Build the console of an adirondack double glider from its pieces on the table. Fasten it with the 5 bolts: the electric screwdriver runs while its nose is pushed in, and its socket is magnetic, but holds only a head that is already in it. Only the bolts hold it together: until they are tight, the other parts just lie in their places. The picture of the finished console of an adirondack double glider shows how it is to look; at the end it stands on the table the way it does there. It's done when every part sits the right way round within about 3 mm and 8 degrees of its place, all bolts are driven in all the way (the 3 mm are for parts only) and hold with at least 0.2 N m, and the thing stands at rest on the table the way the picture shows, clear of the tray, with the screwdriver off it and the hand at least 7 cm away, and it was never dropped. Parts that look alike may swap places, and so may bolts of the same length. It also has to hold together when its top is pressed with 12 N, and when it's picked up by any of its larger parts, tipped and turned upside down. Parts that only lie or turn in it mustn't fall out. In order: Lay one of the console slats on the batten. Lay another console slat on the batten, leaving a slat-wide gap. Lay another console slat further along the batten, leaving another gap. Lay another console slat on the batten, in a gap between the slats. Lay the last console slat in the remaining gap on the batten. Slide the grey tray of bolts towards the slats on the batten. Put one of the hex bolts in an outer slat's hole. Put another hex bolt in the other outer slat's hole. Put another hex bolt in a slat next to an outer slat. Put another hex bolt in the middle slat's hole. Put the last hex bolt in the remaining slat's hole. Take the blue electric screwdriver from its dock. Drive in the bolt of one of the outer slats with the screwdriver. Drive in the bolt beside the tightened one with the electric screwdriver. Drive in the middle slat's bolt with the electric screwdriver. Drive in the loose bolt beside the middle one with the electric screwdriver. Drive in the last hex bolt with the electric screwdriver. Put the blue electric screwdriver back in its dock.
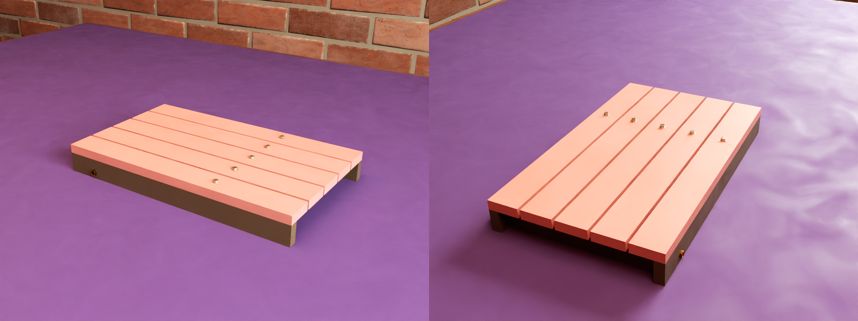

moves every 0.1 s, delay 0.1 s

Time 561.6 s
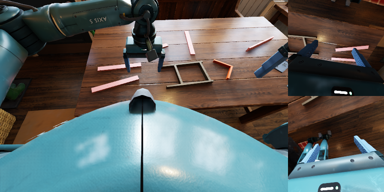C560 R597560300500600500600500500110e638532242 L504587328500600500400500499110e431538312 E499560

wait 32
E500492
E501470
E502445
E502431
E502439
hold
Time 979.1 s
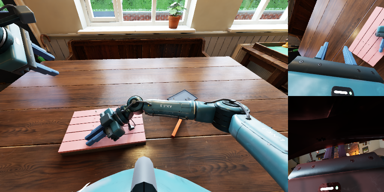C542 R449599299420537453551500414013e566570306 L426545337511576564538556426048e370536258 E500542

hold
hold
hold
hold
hold
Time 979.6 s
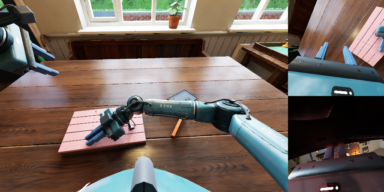C542 R449599299420537453551500414013e566570306 L426545337511576564538556426048e370536258 E500542

hold
hold
hold
hold
hold
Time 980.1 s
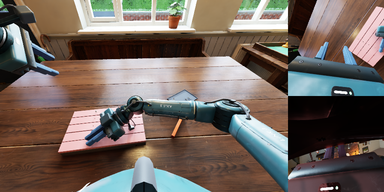C542 R449599299420537453551500414013e566570306 L426545337511576564538556426048e370536258 E500542

hold
hold
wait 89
R500498500
R501492500
R504484502501500499507
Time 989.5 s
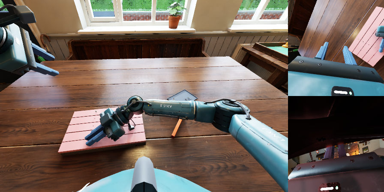C542 R449598299420537453551500414013e566569307 L426545337511576564538556426048e370536258 E500542

R509476506503499499500
R517476511506498498500
R528488520512497495500
R538500527518495492500e522470504
R542506529520493491500
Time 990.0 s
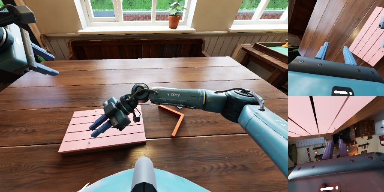C542 R459590306424548456554509416020e574557309 L426545337511576564538556426048e370536258 E500542

R544507530520493490500
R545505530520493490500
R546504531520492490500
R544505531519491489500
R542505531518490488500e511478497
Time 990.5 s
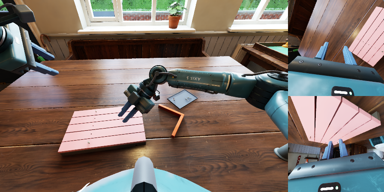C542 R484592322440574470568527432020e585545308 L426545337511576564538556426048e370536258 E500542

R544503531518490488500
R545502530518489488500
R545501529517489487500
R545501530516489486500
R546502531515488486500
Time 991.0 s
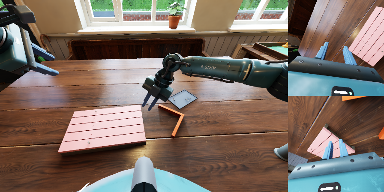C542 R508594339464593489586528457020e592536305 L426545337511576564538556426048e370536258 E500542

R546503531513488485500
R546505531513488484500e504488497
R545505531513488484500
R542504530512488485500
R536507527510490487500
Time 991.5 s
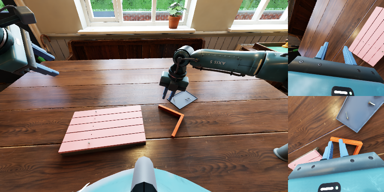C542 R533596356492599509598510484020e595531303 L426545337511576564538556426048e370536257 E500542

R524515519506494492500
R512521511503497496500
R504520505
R501514502
hold
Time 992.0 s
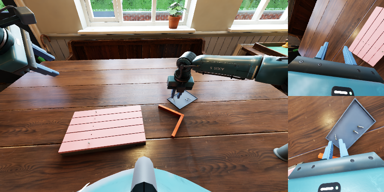C542 R542605364501599516600500493020e594535304 L426545337511577564538556426048e369536257 E500542

R500502500
hold
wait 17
R500500500500500500489
R500503500501500500500
R500507501
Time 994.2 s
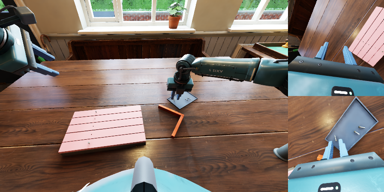C542 R542606364501599516600500493010e594535304 L426545337511576564538556426048e369536257 E500542

R500509501
R500509501
R500508501
R500507501
R499504501
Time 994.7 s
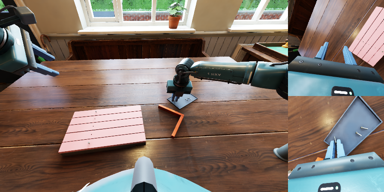C542 R542610364501599517600500493008e594538304 L426545337511576564538556426048e370536257 E500542

hold
hold
R500501500500500500492
hold
hold
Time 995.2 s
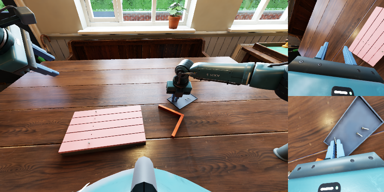C542 R542611365501599517600500493006e593538304 L426545337511576564538556426048e369536257 E500542

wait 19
R499497500
R499490500
R496477499500500501500
R493464496498501502500
R485460490494504504500
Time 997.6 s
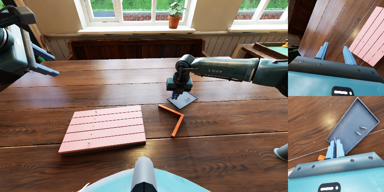C542 R540602364500599516600501492006e594534304 L426545337511576564538556426048e369536257 E500542

R473463482490506508500
R465468477488507511500
R462471474487508511500
R460473473485509512500
R457478472484509512500e486497506
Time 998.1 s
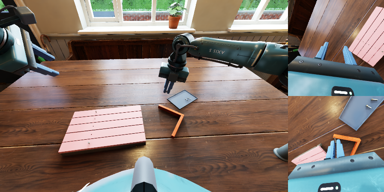C542 R522584351482598495596516477006e589529306 L426545337511576564538556426048e369536257 E500542

R454484470483509512500
R451488467482509511500
R452492466481508511500
R454493466481508511500
R455494466480508510500
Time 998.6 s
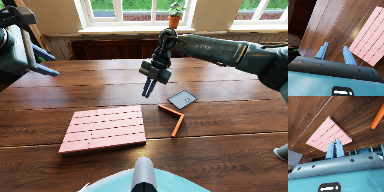C542 R497577334460586468586523455006e581533309 L426545337511577564538556426048e370536257 E500542

R455495465480508509500e484514505
R455498466480507509500 Le500500500
R454501467479507508500
R454507468479506508500
R455516468479505507500
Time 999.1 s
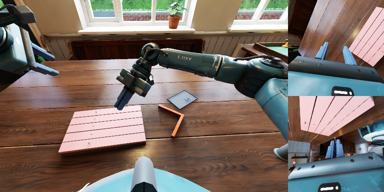C542 R472577315443561445576514436006e570543312 L426545337511576564538556426048e369536257 E500542

R459519472481504506500
R462521474482504505500
R472521481486503504500
R484522489492502503500
R493522496497501501500
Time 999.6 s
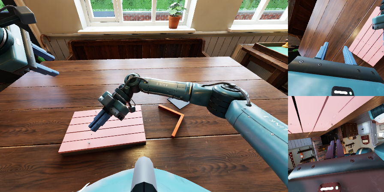C542 R455588303435538434572500430006e559561310 L426545337511576564538556426048e370536257 E500542

R498520499
R500513500500500500500
hold
hold
hold
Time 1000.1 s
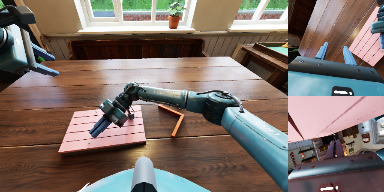C542 R454594303435538434571500430006e558564309 L426545337511576564538556426048e369536257 E500542

hold
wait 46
R498501502
R494501505
R490502509
R488503511
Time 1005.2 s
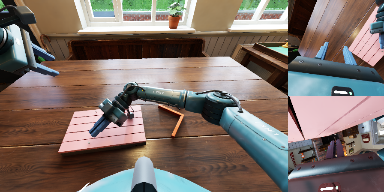C542 R452594304435538434571500430006e554564309 L426545337511576564538556426048e369536257 E500542

R489504510
R493504506
R496505503
R498505501
R500505501
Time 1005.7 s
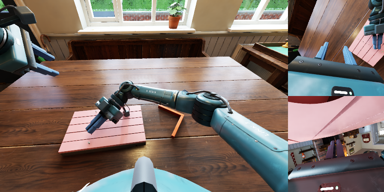C542 R448596308435538434571500430006e548565308 L426545337511576564538556426048e370536257 E500542

R500504500
hold
R499502499
R499502500
R500502500
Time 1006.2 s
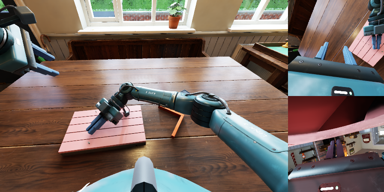C542 R448598308435538434571500430006e548566308 L426545337511576564538556426048e370536257 E500542

hold
R500501501
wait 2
R500502500
hold
R501503500
hold
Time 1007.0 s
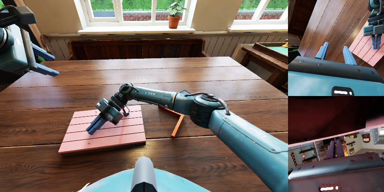C542 R448598308435537434571500430006e548566308 L426545337511576564538556426048e369536257 E500542

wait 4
R501502500
R502500501
hold
hold
hold
R500500500
hold
R500501500
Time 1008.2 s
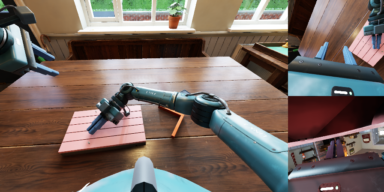C542 R448598308435538434571500430006e548566308 L426545337511576564538556426048e370536257 E500542

R500502500
R500503500
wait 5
R499503499
R499501499
R499500499
hold
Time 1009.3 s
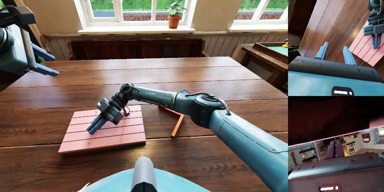C542 R448599308435537434571500430006e548566308 L426545337511576564538556426048e369536257 E500542

R500499499
R500500499
hold
R499501500
hold
R500502500
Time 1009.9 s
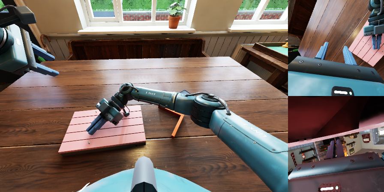C542 R448598308435537434571500430006e548566308 L426545337511576564538556426048e369536257 E500542

R500503500
hold
hold
R500503500
hold
hold
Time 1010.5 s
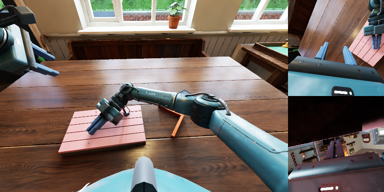C542 R448599308435538434571500430006e548566308 L426545337511576564538556426048e369536257 E500542

R500498500
R500497500
R501497500
R501499500
R501500500
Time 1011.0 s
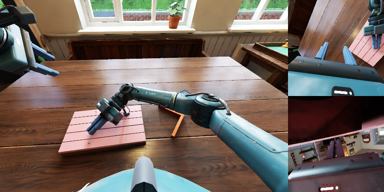C542 R449598308435538434571500430006e549566308 L426545337511576564538556426048e370536257 E500542

hold
R500501500
R500502500
R500503500
hold
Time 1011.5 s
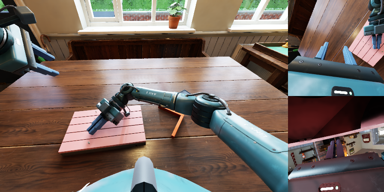C542 R449598308435537434571500430006e549566308 L426545337511576564538556426048e369536257 E500542

R499504500
hold
hold
hold
hold
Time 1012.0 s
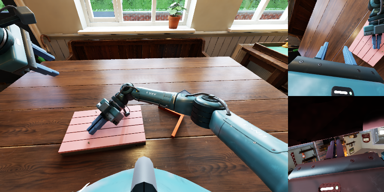C542 R448598308435537434571500430006e548566308 L426545337511576564538556426048e369536257 E500542

R499502500
R499500501
R498499501
hold
R499500500
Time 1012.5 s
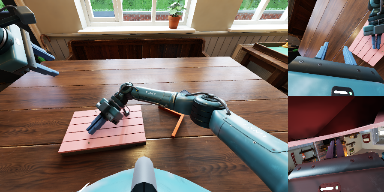C542 R448598308435538434571500430006e548566308 L426545337511576564538556426048e370536257 E500542

hold
R499501500
R500502500
hold
R501504499
hold
